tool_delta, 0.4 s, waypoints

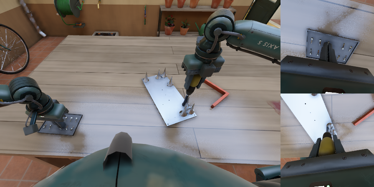R 197 327 332, 0 100 0, 99 0 13, 35. L -324 462 237, 0 100 0, -100 0 8, 2. Base. Camera 477, 0 75 66, 100 0 0

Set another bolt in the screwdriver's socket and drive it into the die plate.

R500501505499500500466 L500500502500500500498 B500500500
